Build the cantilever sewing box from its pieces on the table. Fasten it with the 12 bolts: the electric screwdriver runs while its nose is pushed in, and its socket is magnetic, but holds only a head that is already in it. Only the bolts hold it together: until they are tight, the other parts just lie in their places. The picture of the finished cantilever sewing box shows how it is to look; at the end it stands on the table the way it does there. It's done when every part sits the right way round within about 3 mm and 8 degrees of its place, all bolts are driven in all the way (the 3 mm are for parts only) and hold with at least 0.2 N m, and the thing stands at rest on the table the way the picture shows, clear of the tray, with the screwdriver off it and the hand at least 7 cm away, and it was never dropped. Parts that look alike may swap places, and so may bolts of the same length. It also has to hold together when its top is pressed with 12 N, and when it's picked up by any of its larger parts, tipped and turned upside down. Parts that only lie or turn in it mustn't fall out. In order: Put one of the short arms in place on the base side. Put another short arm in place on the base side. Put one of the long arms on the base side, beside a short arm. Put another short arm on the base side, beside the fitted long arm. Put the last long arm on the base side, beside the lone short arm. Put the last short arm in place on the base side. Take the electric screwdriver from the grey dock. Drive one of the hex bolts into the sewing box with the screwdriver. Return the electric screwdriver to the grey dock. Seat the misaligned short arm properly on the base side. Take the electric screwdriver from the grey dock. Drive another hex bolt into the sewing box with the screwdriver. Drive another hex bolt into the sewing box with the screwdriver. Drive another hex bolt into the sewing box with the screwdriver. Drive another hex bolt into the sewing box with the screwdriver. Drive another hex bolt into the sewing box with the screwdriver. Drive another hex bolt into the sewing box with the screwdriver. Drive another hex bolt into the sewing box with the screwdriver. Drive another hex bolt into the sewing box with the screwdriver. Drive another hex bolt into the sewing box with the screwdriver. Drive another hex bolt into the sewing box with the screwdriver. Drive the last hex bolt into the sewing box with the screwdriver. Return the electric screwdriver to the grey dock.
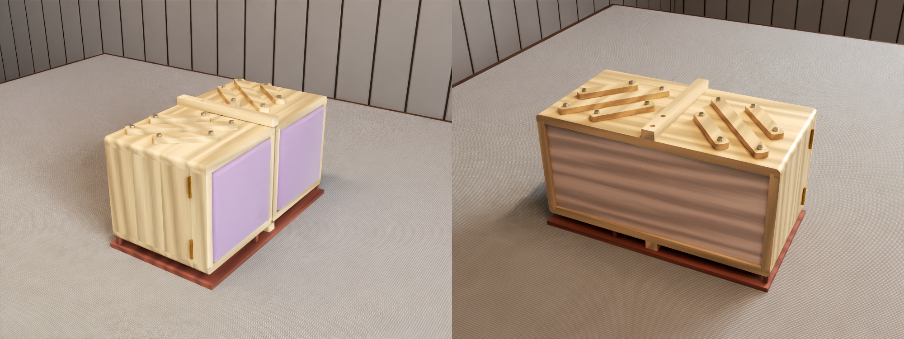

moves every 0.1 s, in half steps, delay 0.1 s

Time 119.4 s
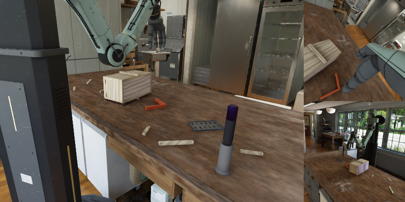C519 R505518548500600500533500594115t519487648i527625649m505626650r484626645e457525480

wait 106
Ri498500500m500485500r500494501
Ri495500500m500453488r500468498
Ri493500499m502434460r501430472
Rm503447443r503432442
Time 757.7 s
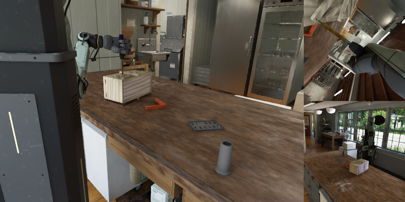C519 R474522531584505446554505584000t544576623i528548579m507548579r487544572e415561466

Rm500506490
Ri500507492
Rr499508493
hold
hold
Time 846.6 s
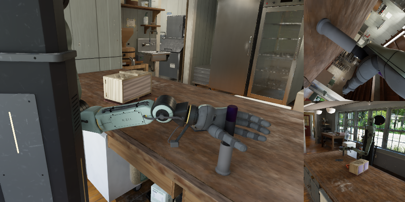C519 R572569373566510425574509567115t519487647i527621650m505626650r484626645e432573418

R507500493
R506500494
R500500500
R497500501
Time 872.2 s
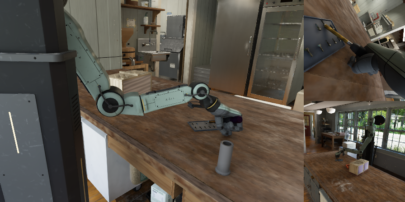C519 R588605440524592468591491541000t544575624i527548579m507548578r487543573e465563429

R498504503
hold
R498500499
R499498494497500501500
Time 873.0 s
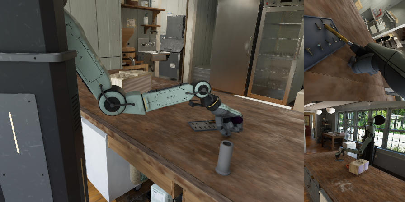C519 R587605439517592466592497538000t544575624i527548579m507548578r487543573e466562430

R493496503495506511500
R498496503r499509494
R499498502500500500500
R499500502
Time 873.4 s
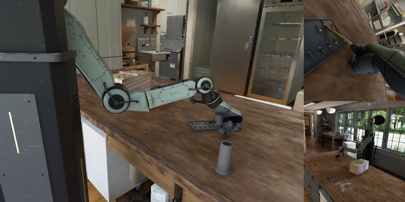C519 R586605440510592463594504535000t544575624i527548579m507548578r487543573e469560431

R498502503
R500502504
hold
R500498504
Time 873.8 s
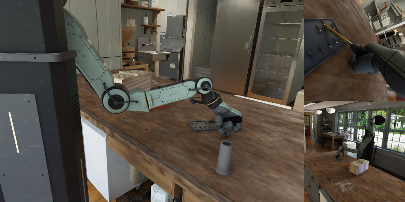C519 R586605440511593464594503535000t544575624i527548579m507548578r487543573e469560431

R499494502
R499492502r499508493
R500492496
R503492492
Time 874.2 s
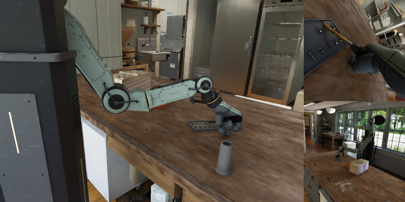C519 R585605440511592463593503535000t544575624i527548579m507548578r487543573e469560431

R503490492
R501488491
R501488491i502508490
R501492494m500508492
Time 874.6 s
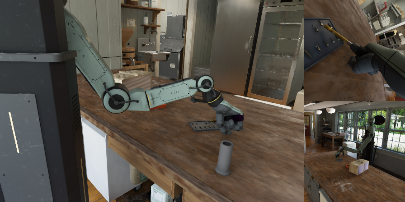C519 R586603438511592463593503535000t544575624i527548579m507548578r487543573e470560431

R500494496
hold
hold
hold
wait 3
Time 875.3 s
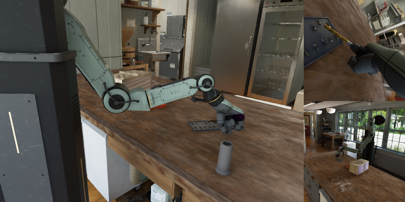C519 R586602437511592463594503535000t544575624i527548579m507548579r487543573e470560430

hold
Ri501508490
hold
hold
Rm501507491
hold
hold
hold
hold
Rm500507491
hold
hold
hold
Ri501508491r500509493
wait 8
Rr499508493
hold
hold
hold
hold
hold
hold
Ri500508490
R499502502501498498500
R500504504503498495500
R501508506505496492500m500507492r499509494
R503512507506494487500
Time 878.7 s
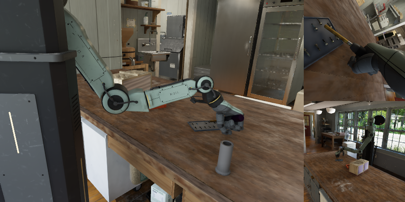C519 R586603438513592464593500536000t544575624i526548579m507548578r487543573e469560430

R501512506504494490500i501507490
R501508503
R502502501i502507490m500507491
hold
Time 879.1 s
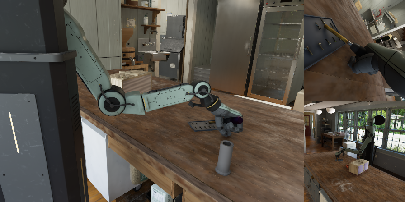C519 R587605439519592467592495539000t544575624i526548579m507548579r487543573e466562429

R498500499r499508493
hold
hold
hold
hold
hold
hold
hold
hold
hold
hold
hold
hold
hold
hold
hold
hold
Ri501508491
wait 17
Rr500508493
hold
hold
hold
hold
Rm501507491r499508493
hold
Ri501508490
hold
Rm500507491
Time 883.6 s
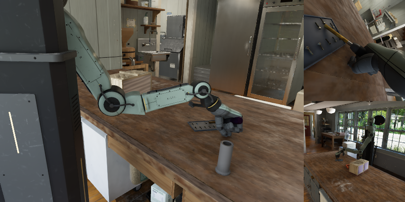C519 R587606439519593467592495539000t544575624i527548579m507548578r487543573e466562429

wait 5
R497498501500502496500
R496496500502504489500
R493496500502506485500
R491498499503506483500
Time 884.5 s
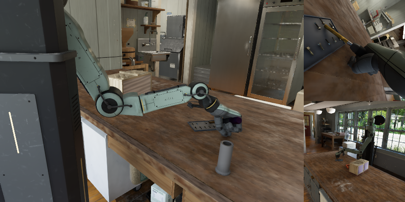C519 R587605439523592468592490537000t544575624i527548579m507548578r487543573e464563429

R493498500503504488500
R495498504
hold
R498498503
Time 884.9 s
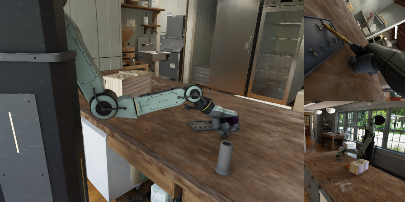C519 R586605439529590469592483535000t544575624i527548579m507548578r487543572e459566429

R498498503m500507491
R498498503
R498500503
R499502502
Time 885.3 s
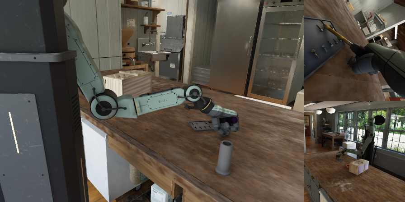C519 R585605440529590469592483535000t544575624i527548579m507548578r487543572e458566429

R501504503
R501504503
R500502500
R499498494r499509494
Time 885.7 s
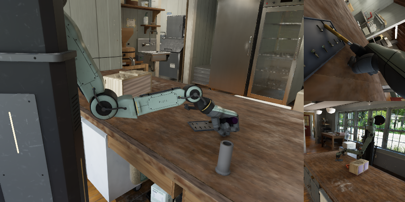C519 R586606440529591470592483535000t544575624i527548579m507548578r487543572e459566429

R497496493497502505500
R493494493495506511500
R492494497495508516500
R492496502495508516500
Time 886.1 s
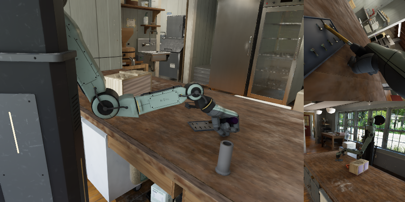C519 R584605439523592467594489533000t544575624i527548579m507548578r487543573e460565429

R493496503496506510500
R495498504m500507492
R500500504499500502500
R501502503
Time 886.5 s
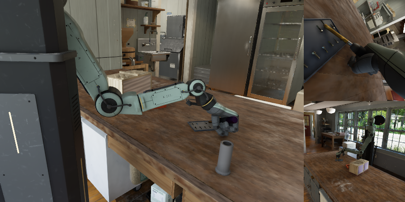C519 R583605439516592464595495530000t544575624i527548579m507548579r487543573e463564431

R501502503
R500504504r499508493
R500500500
R499498494499502502500
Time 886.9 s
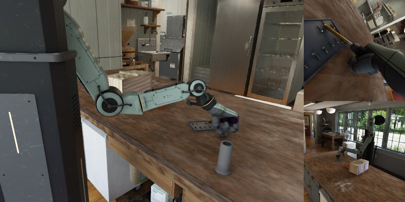C519 R583606440516592465595495530000t544575623i527548579m507548579r487543573e463563431

R498496492497504505500
R494494494495506511500
R491492499496508514500
R490494501496508514500
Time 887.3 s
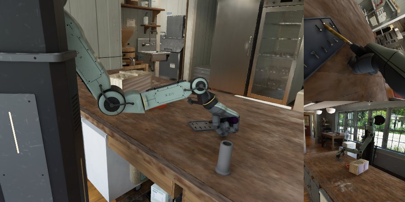C519 R582605438509593463596501526000t544575623i527548579m507548579r487543573e465562431

R493496503496506510500
R497496505i501508491
R500498504499500502500
R499502502
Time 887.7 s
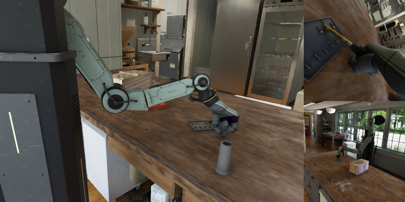C519 R580605439502592461597507523000t544575623i527548579m507548579r487543573e468561433

R499504502m500507491
R498504503
R497500501
R499498494t499503498
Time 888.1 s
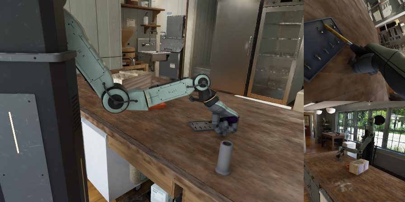C519 R580605439502592462597508523000t544575623i527548579m507548579r487543573e468560433

R498494492497504505500
R494492494495506511500
R492494497496508514500
R492496502498508515500t499503499
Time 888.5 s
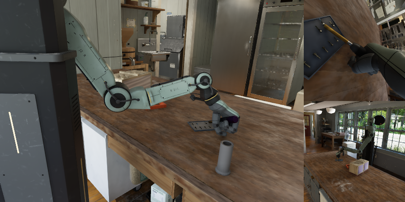C519 R579604438495591460597514520000t544575623i527548579m507548579r487543573e470559433

R492494505498506511500
R495496504
R498500503
R500502504
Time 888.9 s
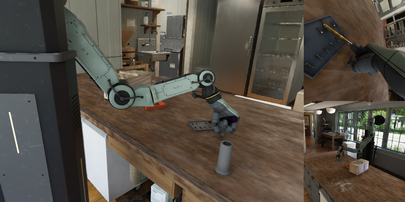C519 R578604438488590459597520516000t544575624i527549579m507548579r487543573e473557434

R500504504t499503498i502507490
Rt499503497
R501502503t499504497
R501498503
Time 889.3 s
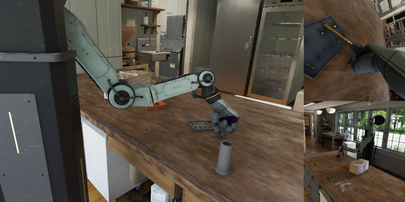C519 R578604439489591460597519516000t544575623i527548579m507548578r487543573e473557434

R500494500t499505497
R501492498
R502492497t499503499
R501492494t499502499i501508490
